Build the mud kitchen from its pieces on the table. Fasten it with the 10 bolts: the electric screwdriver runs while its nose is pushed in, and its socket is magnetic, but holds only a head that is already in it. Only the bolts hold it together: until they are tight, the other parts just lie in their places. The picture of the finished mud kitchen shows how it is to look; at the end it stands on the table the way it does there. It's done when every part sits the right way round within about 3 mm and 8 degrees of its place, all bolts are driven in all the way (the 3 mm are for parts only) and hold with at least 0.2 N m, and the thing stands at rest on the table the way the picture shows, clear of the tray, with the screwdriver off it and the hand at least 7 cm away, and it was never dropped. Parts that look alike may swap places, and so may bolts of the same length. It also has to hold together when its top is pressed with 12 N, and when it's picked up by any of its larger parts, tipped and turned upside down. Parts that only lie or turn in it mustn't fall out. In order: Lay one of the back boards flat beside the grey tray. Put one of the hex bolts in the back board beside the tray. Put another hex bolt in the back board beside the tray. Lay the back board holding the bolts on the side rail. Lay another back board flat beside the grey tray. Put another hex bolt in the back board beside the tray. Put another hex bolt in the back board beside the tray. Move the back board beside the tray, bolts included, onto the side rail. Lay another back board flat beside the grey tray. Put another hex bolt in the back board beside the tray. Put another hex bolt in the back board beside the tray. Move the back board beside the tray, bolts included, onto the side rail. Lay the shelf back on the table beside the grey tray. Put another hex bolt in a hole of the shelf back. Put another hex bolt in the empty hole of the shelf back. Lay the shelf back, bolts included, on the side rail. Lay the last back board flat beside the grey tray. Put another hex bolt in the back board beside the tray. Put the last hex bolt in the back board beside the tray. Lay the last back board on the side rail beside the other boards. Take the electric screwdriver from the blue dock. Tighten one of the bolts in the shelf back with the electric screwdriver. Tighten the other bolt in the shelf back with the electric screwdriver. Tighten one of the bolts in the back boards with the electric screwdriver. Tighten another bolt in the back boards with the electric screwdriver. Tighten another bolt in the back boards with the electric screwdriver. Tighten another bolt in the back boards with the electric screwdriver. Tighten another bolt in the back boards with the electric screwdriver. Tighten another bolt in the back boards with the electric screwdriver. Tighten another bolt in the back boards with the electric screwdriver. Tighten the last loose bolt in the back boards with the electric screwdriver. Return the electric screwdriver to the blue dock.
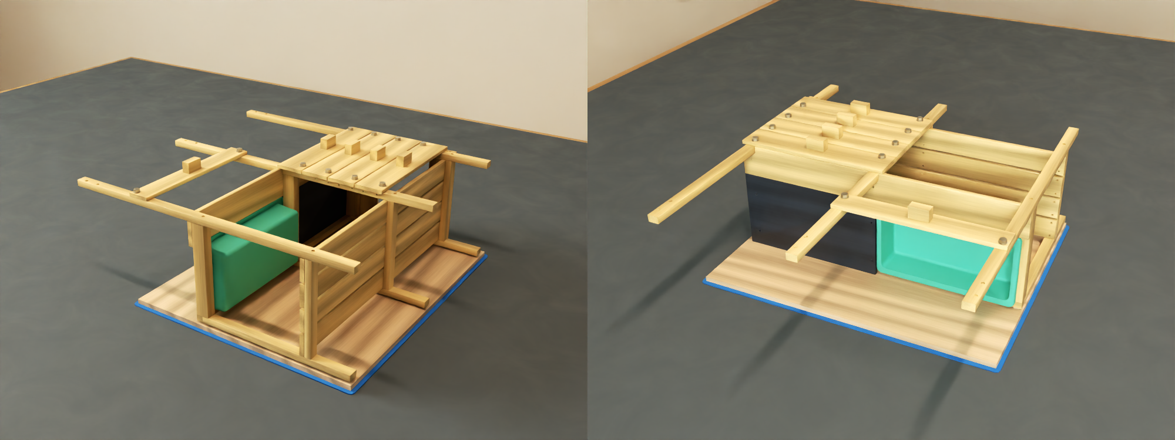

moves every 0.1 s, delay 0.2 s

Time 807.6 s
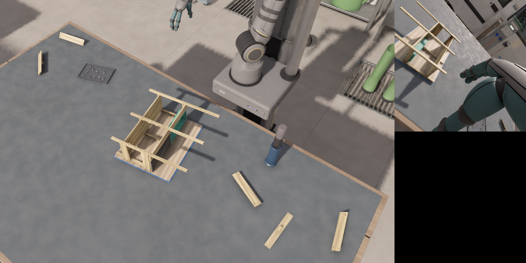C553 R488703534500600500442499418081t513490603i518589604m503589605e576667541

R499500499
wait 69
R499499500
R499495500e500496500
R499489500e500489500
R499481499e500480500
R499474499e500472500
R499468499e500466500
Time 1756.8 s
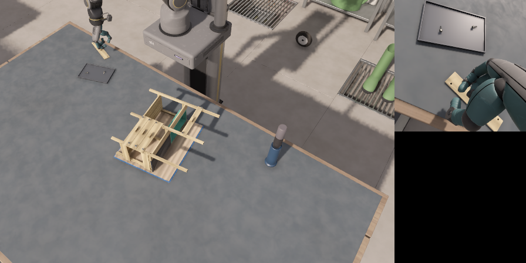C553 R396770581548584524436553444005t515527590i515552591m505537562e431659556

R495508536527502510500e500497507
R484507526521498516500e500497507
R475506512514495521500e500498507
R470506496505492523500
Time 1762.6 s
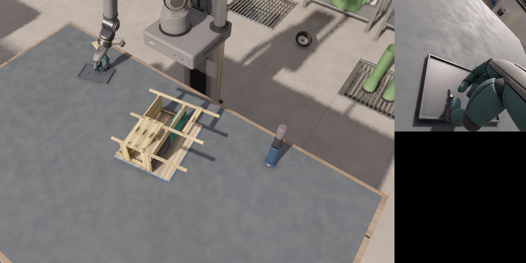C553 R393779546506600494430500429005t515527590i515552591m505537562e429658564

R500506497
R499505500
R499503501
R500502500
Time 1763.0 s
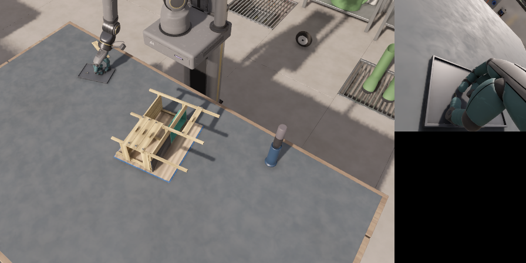C553 R393782544506600494430500429005t515527590i515552591m505537562e427660563

R500502499
hold
R500501500
hold
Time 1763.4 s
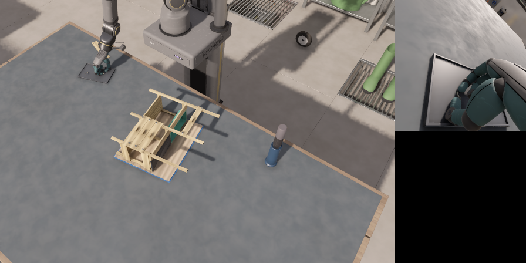C553 R393783544506600494430500429005t515527590i515552591m505537562e427661562

hold
Rt500500501i500500501
Rt500502501i500499501
Rt500502500i500499500
Rt500504498i500496498m500500498
Rt501506497i501494497m500500497
hold
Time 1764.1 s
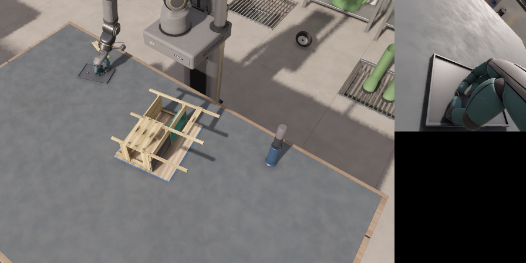C553 R393783544506600494430500429003t515528590i515551591m505537562e427661562

Rm500500497
Rt500502500i500498500m500500497
Rt500502500i500498500
Rt500502500m500500497
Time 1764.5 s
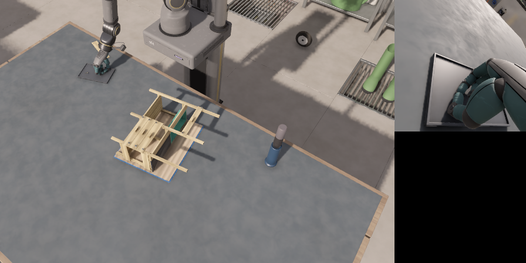C553 R393783544506600494430500429000t516533588i516546589m505537559e427662562

Rt500503499i500497499
Rm500500498
Rt500504499i501496499m500500498
Rm500500498
Rm500501498
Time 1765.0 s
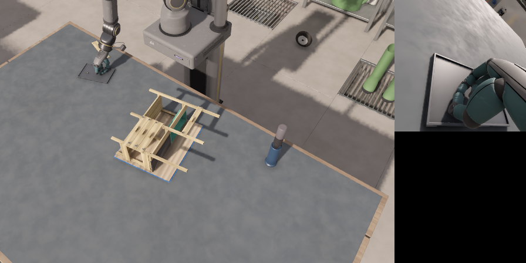C553 R393783544506600494430500429000t515534589i516545590m506537555e427662562

R500500500
R500497500t500503499i500497499
R500493500
R500491500t500502499i500498499
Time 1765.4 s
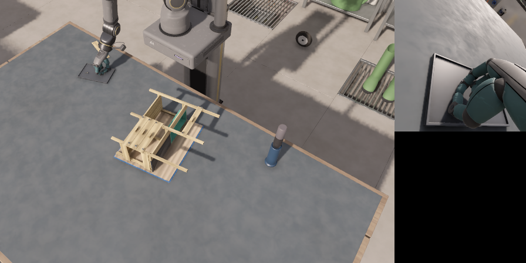C553 R393783544506600494430500429000t515534589i516545590m506538553e427661562

R500491500m500500501
Rt500503499
R500497499
Rm500499501
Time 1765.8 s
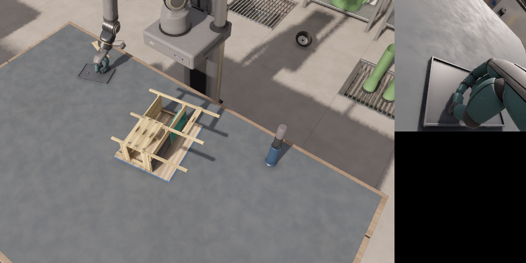C553 R393780544506600494430500429000t515534590i516545591m506538553e428659563

hold
Rt500502499
Rm500500501
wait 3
R499499501
R497498503499498500500
R494495508499495500500
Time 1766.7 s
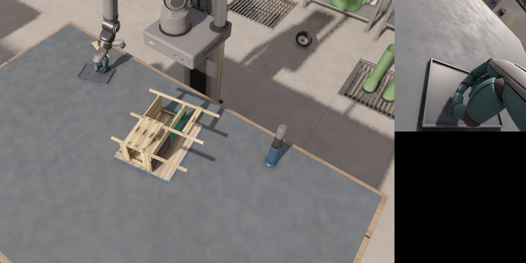C553 R393780544506600494430500429000t515534590i516545591m506537555e429659563

R491494514500490500500t501502499
R489493520500486500500
R489495523500484500500
R490497524500483500500
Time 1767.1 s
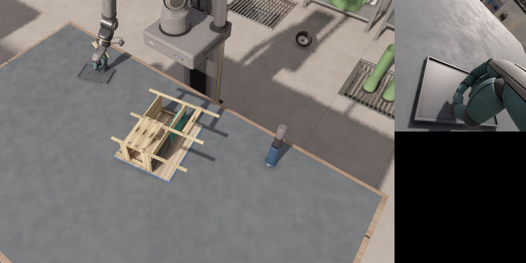C553 R392778546506600493434499425000t515534590i516545591m506537555e428658566

R490499525500482500500
R489501525500482500500
R490505526500483499500
R491507527501483499500
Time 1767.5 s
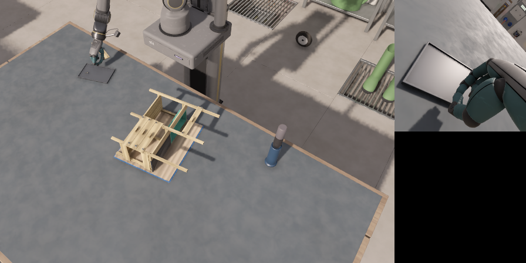C553 R387777555507600495452499412000t515534590i516545591m506537555e426660570

R492509525501485500500i500498499
R494509520500487500500
R496509512500491500500
R498508506
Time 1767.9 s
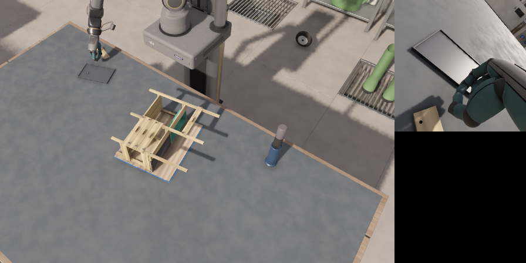C553 R384779563509600497470500405000t516534590i516545591m506537555e421666573

R499507502
R500505501
R500503500
hold
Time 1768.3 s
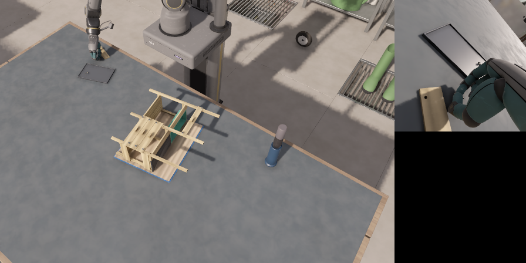C553 R382782568509600498480500402000t516534590i516545591m506537555e419671574

hold
hold
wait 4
Rt500501500i500499500
Rt500499500i500501500
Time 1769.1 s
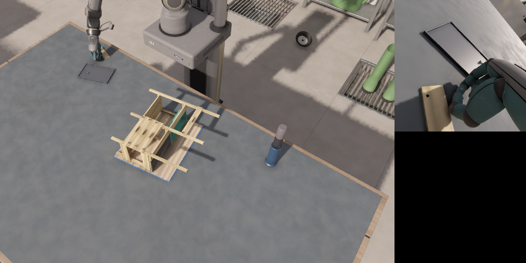C553 R382783568509600498479500402000t516534590i516545591m506537555e418671574

hold
Rt500497500i500502500
Rt500496500i500503500m500500502
Ri499503501m500500505
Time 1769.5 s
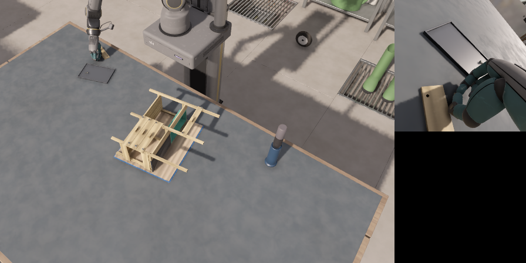C553 R382783568509600498479500402000t515533590i516546591m506537555e418671574

Rt499498501
Rt499499501m500500505
R498500500i500501500m500500502
R496500500500499500500t500499500m500500502
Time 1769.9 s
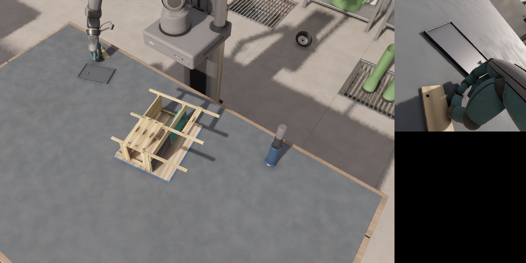C553 R382783568509600498479500402001t515530590i515549592m506537559e418671574

hold
hold
R500502500
R501503500
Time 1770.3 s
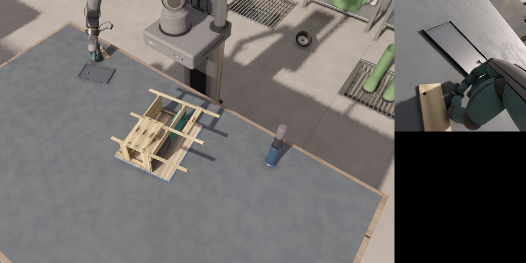C553 R381783568509600498480500402002t515529591i515550592m506537562e418672574

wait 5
Rt500501501i500499501
Rt500502500i500499500
Rt500504498i500496498m500500499
R500502500t501506497i501494497m500500497
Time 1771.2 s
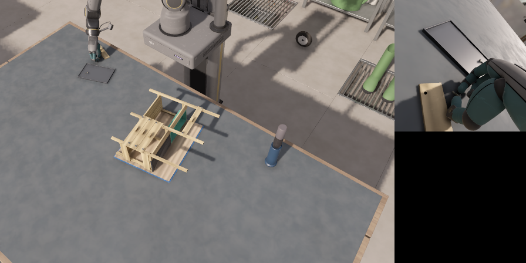C553 R382784568509600498480499402002t515529590i515550592m506537562e418672575

hold
Rm500500497
Rt500502500i500498500m500500497
Rt500503500
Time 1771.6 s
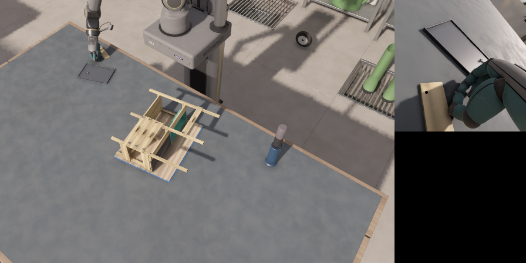C553 R382784568509600498480500402000t515534588i516546589m506537559e418673575

Rt500501500i500499500m500500497
hold
Ri500498500
Rt500502500
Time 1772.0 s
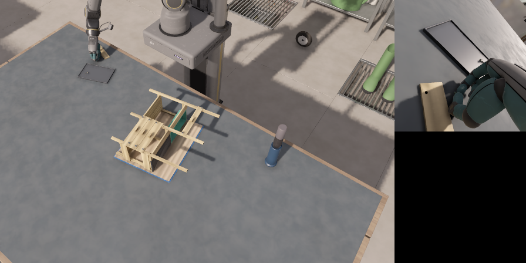C553 R382784568509600498480500402000t515534589i516545590m506537556e418672575

Rm500500501
hold
hold
hold
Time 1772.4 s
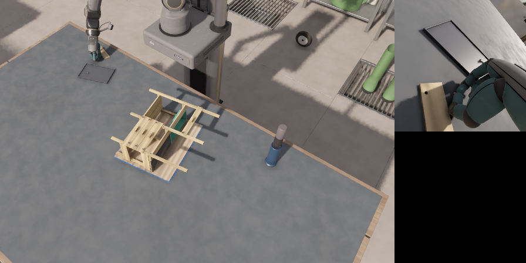C553 R382784568509600498480500402000t515534589i516545591m506537556e418672575

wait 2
R500500500
R500498500
R500496500m500500499
R500494499500499501500
R502492499499496504500i501497499
R503491500498493508500
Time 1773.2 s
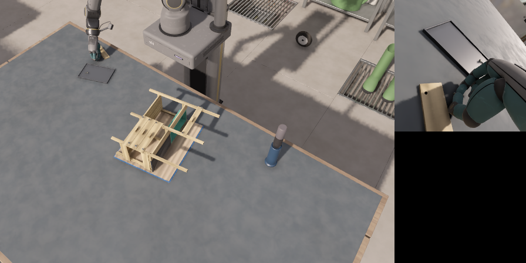C553 R382783568509600498480500402000t515534590i516545591m506537556e418672574

R505491502497490512500
R507491502497488514500i500498499
R508492502497486515500
R508492502497486515500
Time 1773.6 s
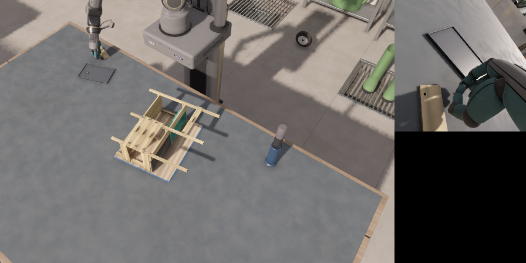C553 R382780568501600496488496401000t515534590i516545591m506537555e420669576

R508492502497486514500
R508492502497486514500
R508493502497486515500
R508494503497486515500
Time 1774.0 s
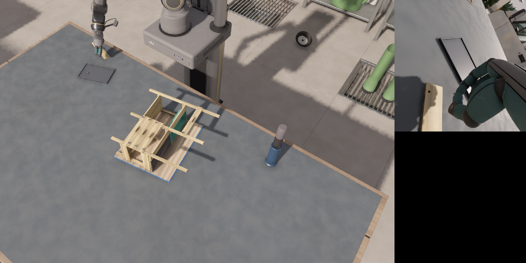C553 R384778569485598491504492400000t515534590i516545591m506537555e422665579

R508493503497486515500
R508493504497486515500
R507493503496486515500
R507493503496486515500
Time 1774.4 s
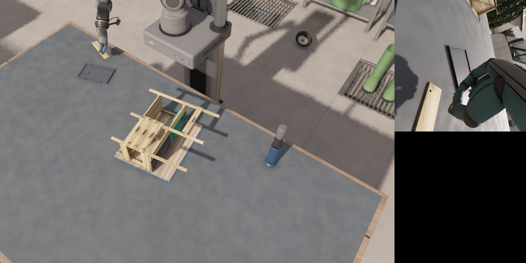C553 R387774570467592482526490404000t515534590i516545591m506537555e423663583

R507493502497486515500
R507493502497486515500m500500501
R507493502497486514500
R506493502497487513500
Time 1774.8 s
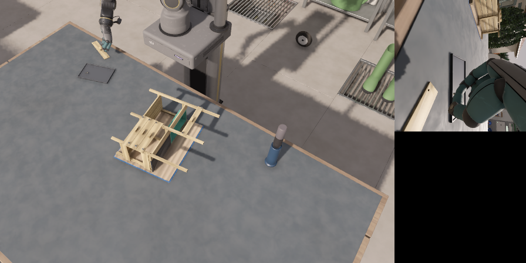C553 R390771571454583470544492411000t515534590i516545591m506537555e424663586

R505495502498490511500
R503497502498493508500
R502499501499496504500
hold
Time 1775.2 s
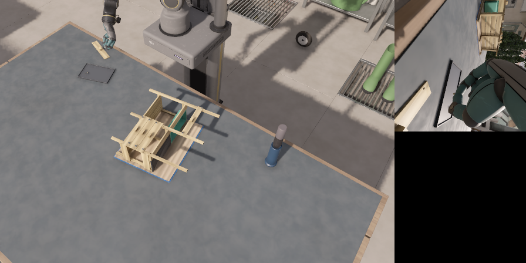C553 R392769571446573459559498419000t515534590i516545591m506537556e425662589

hold
hold
hold
hold
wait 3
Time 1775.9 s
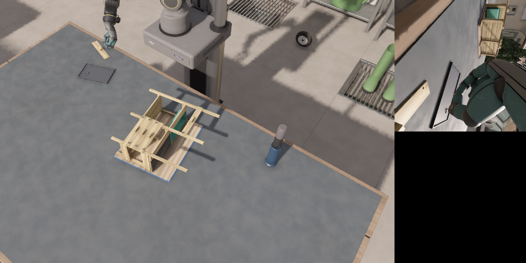C553 R392768572445571456562499421000t515534590i516545591m506537556e425663589

hold
R500501500500500501500
R499504500
R499509500
R498514500
R498519501
R498521502
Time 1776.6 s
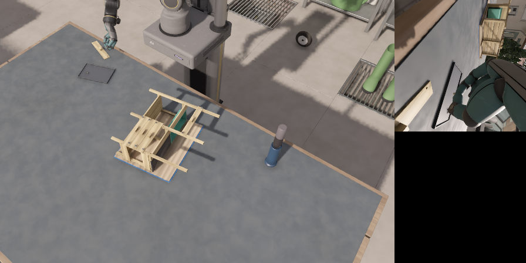C553 R392770572444570456562500422000t515534590i516545591m506537556e424664590

R499520502
R499515502
R500510501
R500505500
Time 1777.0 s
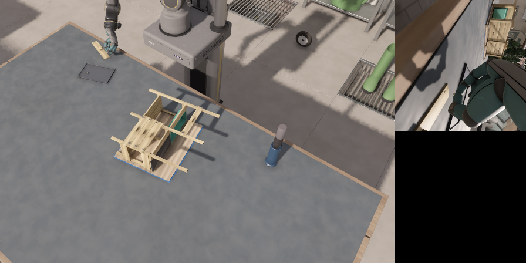C553 R391778572445570456562499422000t515534590i516545591m506537556e421670591

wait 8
R500500499
R499501498
R499501497i500498498
R499502497
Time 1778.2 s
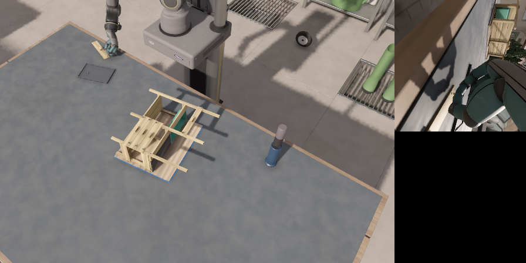C553 R391780573444570456562500421000t515534590i516545591m506537556e420672592

hold
R499501499
R499501499
R499501498
